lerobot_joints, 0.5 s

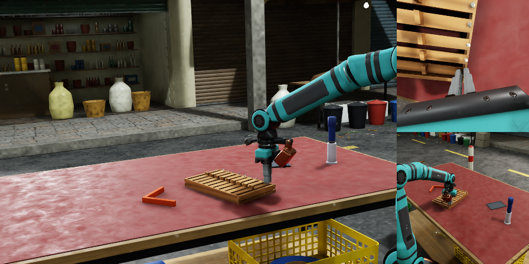R joints -14 -4 120 -1 63 167, 567 125 45, 1 0 -100, 46 -89 1, 6. Base. Camera -666 1140 532, 85 -50 -19, -52 -85 -5
{"j1.pos": -14.2, "j2.pos": -3.7, "j3.pos": 120.4, "j4.pos": -0.8, "j5.pos": 62.6, "j6.pos": 167.2, "grip.pos": 6, "forward.pos": 0.0, "left.pos": 0.0, "turn_left.pos": 0.0}

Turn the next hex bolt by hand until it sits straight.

{"j1.pos": -14.2, "j2.pos": -3.7, "j3.pos": 120.5, "j4.pos": -0.8, "j5.pos": 62.5, "j6.pos": 167.5, "grip.pos": 12, "forward.pos": 0.0, "left.pos": -0.1, "turn_left.pos": 0.0}
